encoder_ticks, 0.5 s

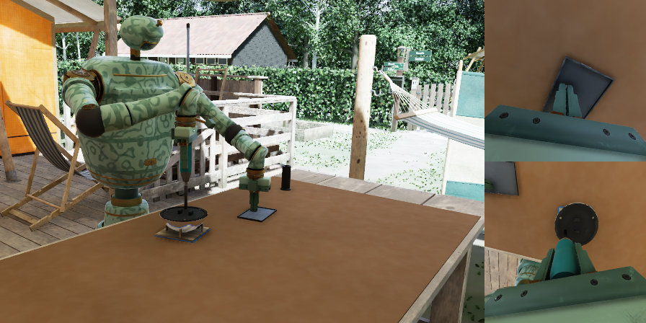R joints 79 30 -70 105 125 -131 87, 462 -118 221, 0 1 -100, 51 -86 0, 37. L joints 53 24 -57 76 84 -109 -171, 522 177 16, 0 0 -100, 91 41 0, 2. Torso joints 324. Base. Camera 1463 -1126 522, -60 78 -20, 79 61 3
2950,2392,1255,3244,3465,563,3040,37,2651,2321,1398,2911,3004,811,101,2,324,0,0,2048

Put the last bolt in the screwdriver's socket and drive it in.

2939,2393,1255,3244,3452,566,3034,27,2673,2332,1398,2961,3062,751,222,0,324,0,0,2048
